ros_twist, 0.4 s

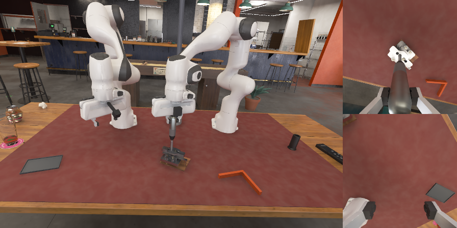R 440 -343 221, 0 0 -100, 71 -71 0, 80. L 428 -41 230, 0 1 -100, -34 94 1, 32. Camera 1167 -93 597, -91 5 -41, 3 100 6

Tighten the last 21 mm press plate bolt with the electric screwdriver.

right_twist: {linear: {x: 0.000, y: 0.000, z: 0.000}, angular: {x: 0.00, y: 0.00, z: 0.00}}
right_gripper: {position: 0.080}
left_twist: {linear: {x: -0.001, y: 0.001, z: 0.033}, angular: {x: 0.00, y: 0.00, z: 0.00}}
left_gripper: {position: 0.000}
